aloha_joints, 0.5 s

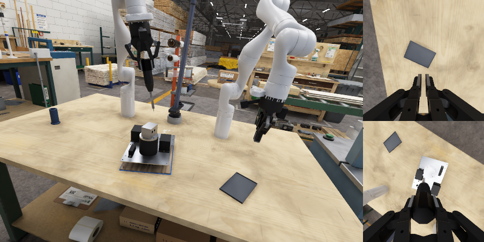R joints 28 22 -9 61 -7 90 -4, 445 -5 416, -1 22 -97, 53 -82 -20, 34. L joints -34 23 -19 94 4 65 104, 470 459 232, 0 -7 -100, -100 0 0, 8. Camera 1110 327 501, -89 -22 -39, -28 95 10
[-0.591, 0.399, -0.337, 1.642, 0.071, 1.140, 1.819, 0.09, 0.480, 0.382, -0.166, 1.066, -0.129, 1.575, -0.074, 0.40]

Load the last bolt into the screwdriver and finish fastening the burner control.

[-0.559, 0.379, -0.321, 1.632, 0.123, 1.152, 1.782, 0.11, 0.517, 0.383, -0.128, 1.344, 0.002, 1.406, -0.142, 0.28]
